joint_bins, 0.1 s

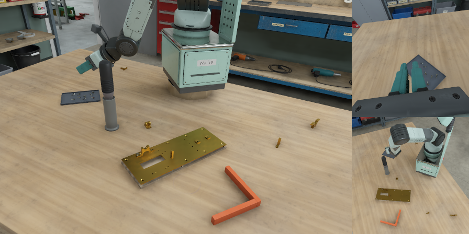R joints -63 57 -36 134 -120 32 22, 431 26 147, 69 -49 -54, -58 -82 0, 12. Camera 401 960 506, -28 -80 -53, -95 31 4

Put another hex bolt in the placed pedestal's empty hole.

128 140 132 126 133 133 137 33
